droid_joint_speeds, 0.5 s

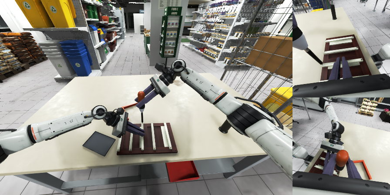R joints 71 21 -55 66 -74 82 -61, 548 8 202, -13 75 -65, 99 16 0, 35. L joints 66 37 -86 89 -69 46 -59, 472 -5 38, -3 -74 -67, -100 3 0, 8. Torso joints 317. Base. Head -4 38. Camera 156 -6 538, 79 -6 -61, -7 -100 0

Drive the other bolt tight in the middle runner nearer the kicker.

[0.00, 0.00, 0.00, 0.00, 0.00, 0.00, 0.00, 0.80, 0.00, 0.00, 0.00, 0.00, 0.00, 0.00, 0.00, 0.93, 0.000, 0.000, 0.000, 0.000, 0.00, 0.00]
